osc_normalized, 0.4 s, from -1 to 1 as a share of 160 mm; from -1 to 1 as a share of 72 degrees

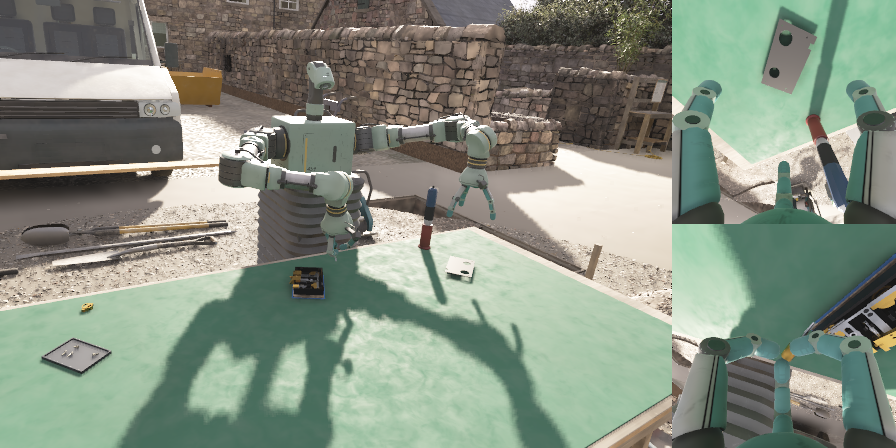R 462 -125 94, -22 22 -95, -38 -92 -13, 15, tips 0 -14 130, 15 7 131, -15 6 131. L 540 329 199, -1 0 -100, 0 -100 0, 142, tips 0 82 147, 71 -41 147, -71 -41 147. Base. Camera 1523 -789 650, -80 49 -35, 50 86 7

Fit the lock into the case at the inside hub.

[0.063, -0.416, -0.086, 0.128, -0.067, 0.533, 0.99, 0.000, 0.000, 0.000, 0.000, 0.000, 0.000, 0.000, 0.000, 0.000, 0.000, 0.000, 0.000, 0.000, 0.000, 0.000, -1.00, 0.000, 0.000, 0.000, 0.000, 0.000, 0.000, 0.000, 0.000, 0.000, 0.000, 0.000, 0.000]
